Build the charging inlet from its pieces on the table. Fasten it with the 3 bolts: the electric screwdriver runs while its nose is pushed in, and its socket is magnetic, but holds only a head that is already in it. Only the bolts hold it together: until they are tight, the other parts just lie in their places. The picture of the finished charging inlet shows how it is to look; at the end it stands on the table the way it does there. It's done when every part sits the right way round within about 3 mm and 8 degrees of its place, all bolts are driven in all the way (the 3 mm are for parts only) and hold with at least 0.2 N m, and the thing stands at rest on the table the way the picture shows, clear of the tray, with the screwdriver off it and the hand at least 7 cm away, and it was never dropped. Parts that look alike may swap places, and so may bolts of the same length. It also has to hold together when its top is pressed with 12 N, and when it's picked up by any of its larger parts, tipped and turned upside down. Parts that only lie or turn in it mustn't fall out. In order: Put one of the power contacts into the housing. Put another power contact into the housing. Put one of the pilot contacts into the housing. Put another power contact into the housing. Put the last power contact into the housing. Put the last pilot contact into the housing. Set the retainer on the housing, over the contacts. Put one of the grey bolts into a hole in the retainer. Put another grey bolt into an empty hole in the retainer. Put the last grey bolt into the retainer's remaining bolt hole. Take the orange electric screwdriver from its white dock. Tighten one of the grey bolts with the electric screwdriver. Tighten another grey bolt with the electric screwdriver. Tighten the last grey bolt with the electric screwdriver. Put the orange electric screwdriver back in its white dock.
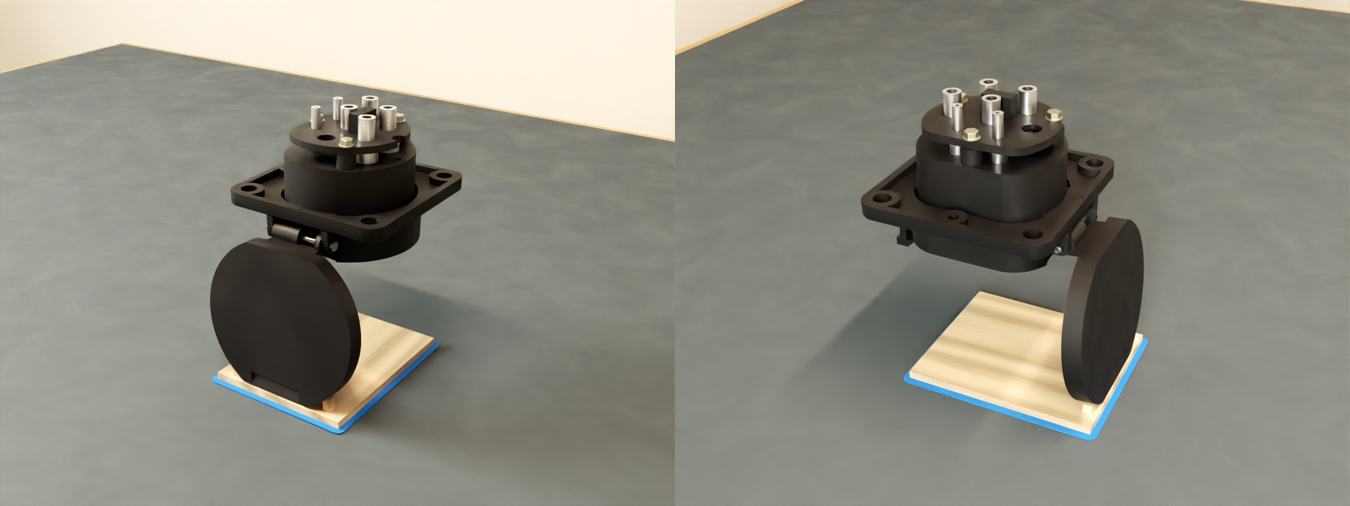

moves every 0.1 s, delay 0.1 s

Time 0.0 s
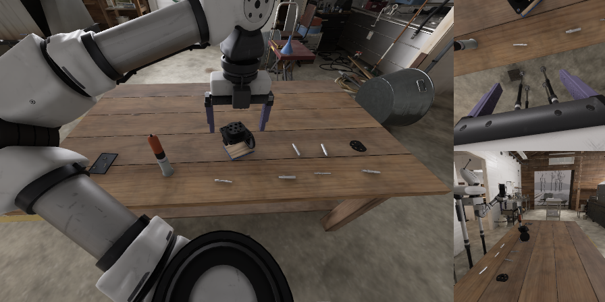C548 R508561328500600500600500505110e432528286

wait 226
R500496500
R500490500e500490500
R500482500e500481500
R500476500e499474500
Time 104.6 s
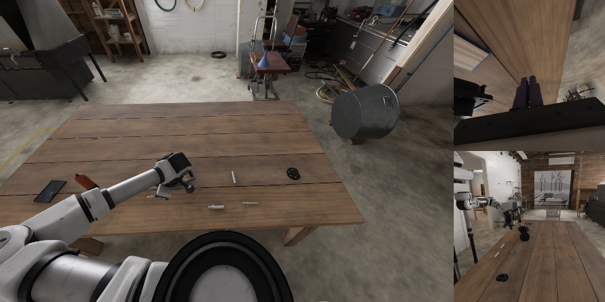C548 R432646332454589494505496400004e411574261

R504469525497487475500e501498509
R505471525497488475500e502489512
R505472525498488475500
R506473526498488475500
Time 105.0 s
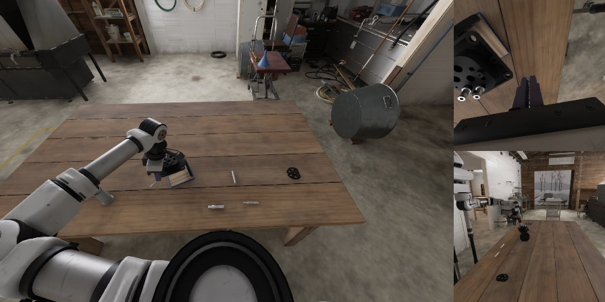C548 R433632342490598485521487403004e412570265

R506475525498488475500
R506477525499489476500
R505480524499490477500e504501516
R505483522500491480500e504496515
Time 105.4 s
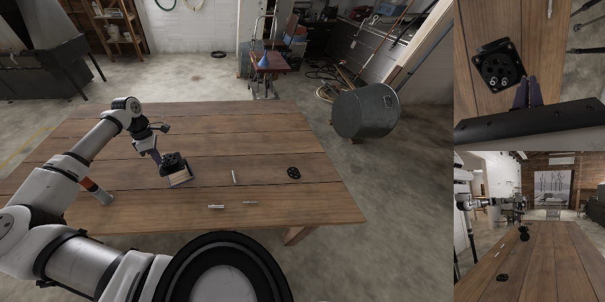C548 R436621352527595484530476408004e414572273

R504486520500493483500
R503489517501494485500
R503491516501494485500
R503491516501494485500
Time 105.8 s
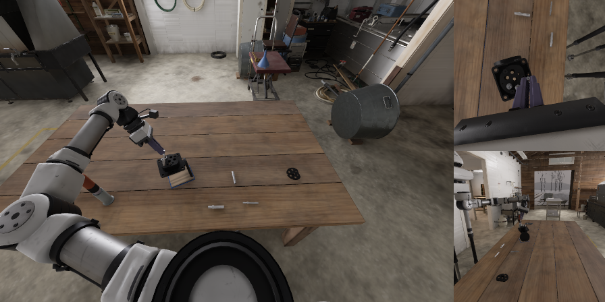C548 R437617360551585489532469411004e415576278

R503495515501495486500
R502504514501496489500
R502512511500497492500
R501516505500498495500
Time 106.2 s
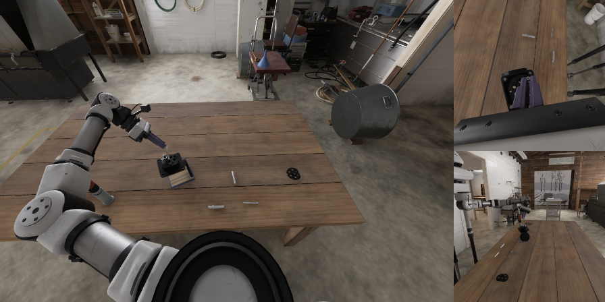C548 R438617367566575493532464413004e417581282

R500515501
hold
R500503500
hold
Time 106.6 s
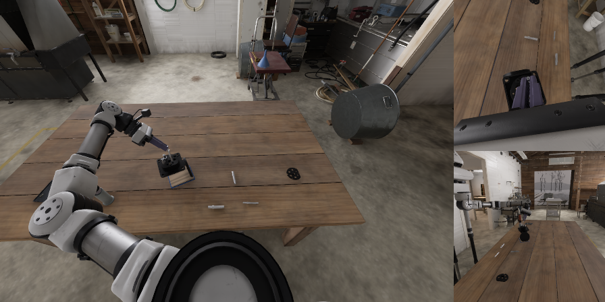C548 R438622367569572494532463413004e418583282

R500500500
hold
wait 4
R500497500
hold
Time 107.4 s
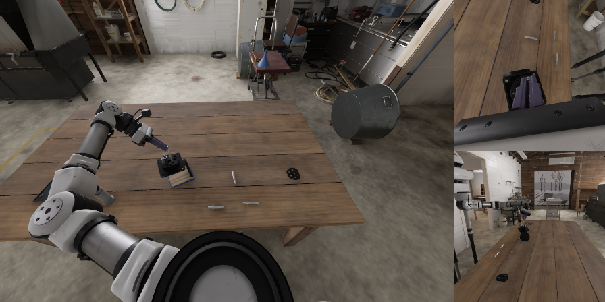C548 R438621367569573494532463413004e418583282

hold
hold
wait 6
R500503500
R500505500501500500500
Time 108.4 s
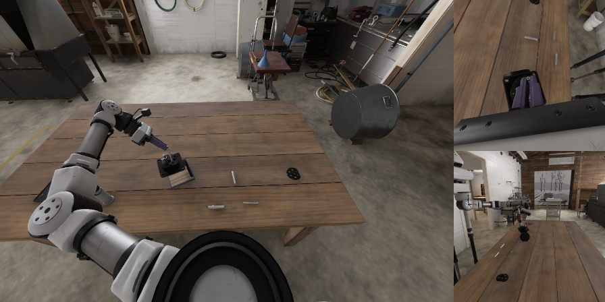C548 R438621367569573494532463413004e418583282

R500506500
R500505499
R500506500
R500505500
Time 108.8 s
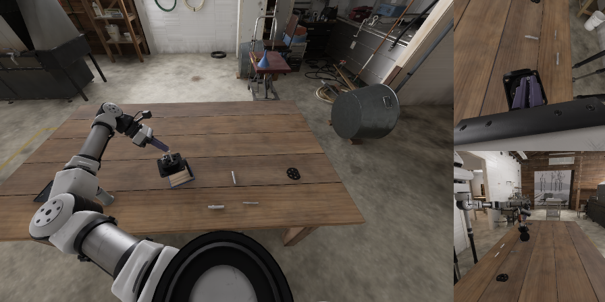C548 R438624367569573495532464413004e418584282

R500504500
hold
R500502500
hold
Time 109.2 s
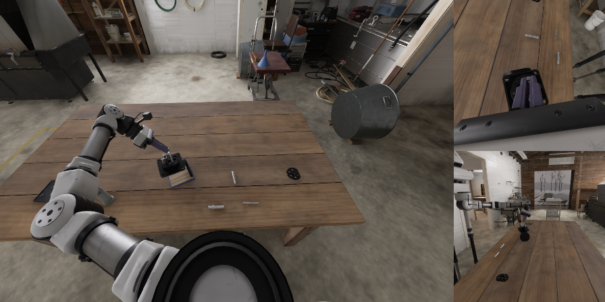C548 R438625367569573495532464413004e418585282

R500501501
R500500501501500500500
R500499501503500501500
R500499500506500502500
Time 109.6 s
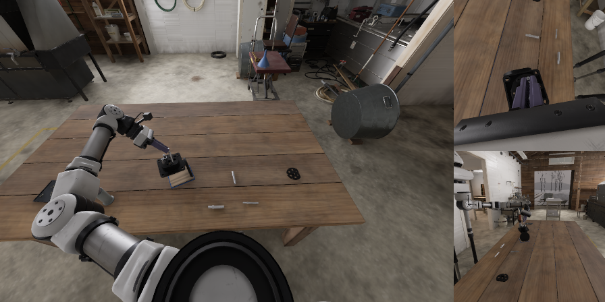C548 R438625367568573496532465412004e418585282

R501499498508500502500
R501499497509499503500
R501500496509499503500
R501501496508500503500
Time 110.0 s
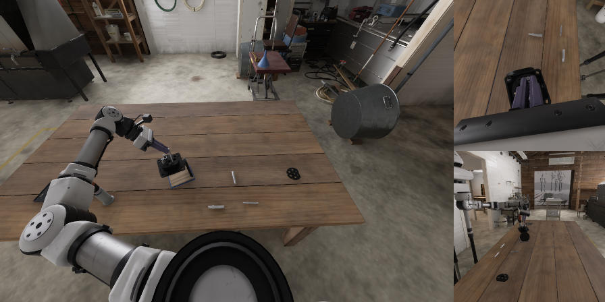C548 R439625366565576505534476409004e415586274

R501501496508500502500
R501501496508500503500
R501501496508500503500
R501501496507500503500
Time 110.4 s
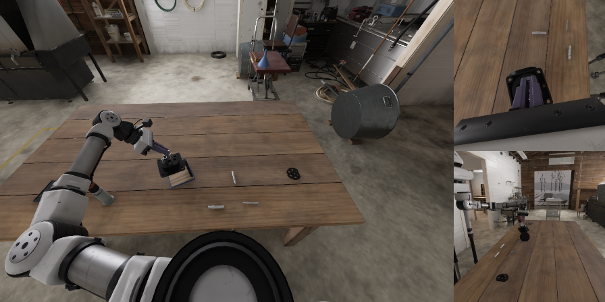C548 R439625364562577513534488407004e414588267

R501502497506500502500
R501503497506500502500
R501503496506500502500
R501503496506500502500
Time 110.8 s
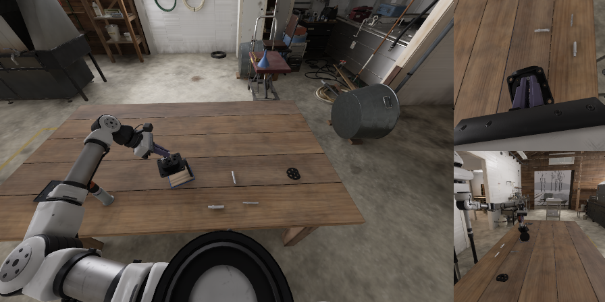C548 R440626363560578520535498406004e413591262

R501504497504500501500
R501505499
R500505500
R500506500
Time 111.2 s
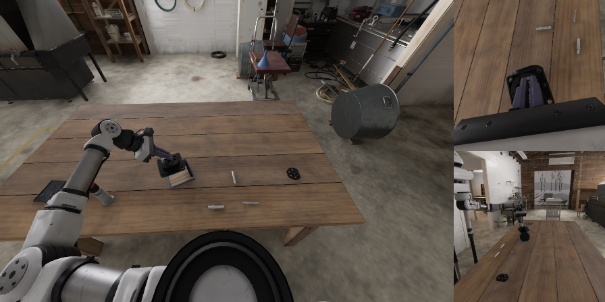C548 R440628362559578523535501406004e413592259

R500506500
R500506501
R500505501
R500506500
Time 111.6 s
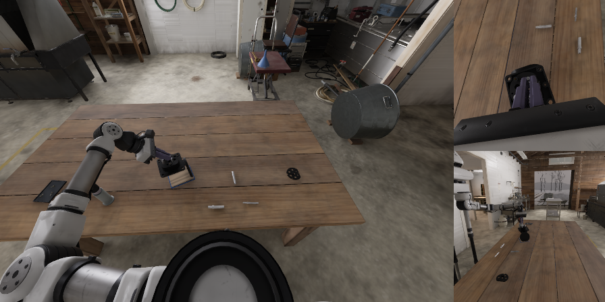C548 R440630362559578523535501406004e414593259

R500506500
R500507500
R500506499
R500506499
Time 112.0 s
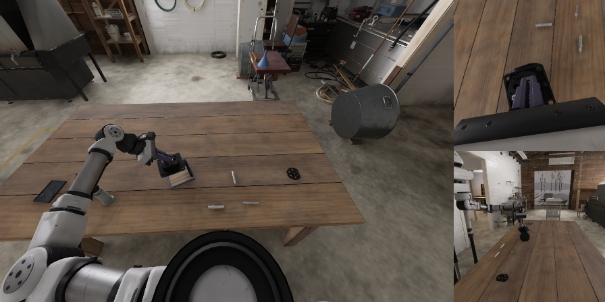C548 R440633362559578523535501406004e414595259

R500505500
R500504500
R500503500
R499503501
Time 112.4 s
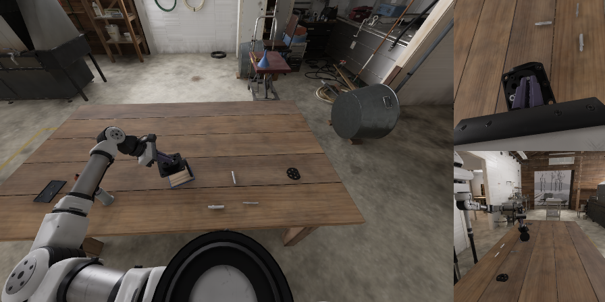C548 R440635362559578523535501406004e414596259

R499502501
hold
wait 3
R500500500500500501514
R500500500500500501505
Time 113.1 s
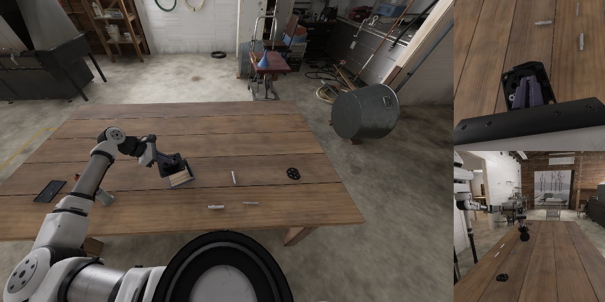C548 R440635362559578522535501406004e414596259

hold
hold
hold
hold
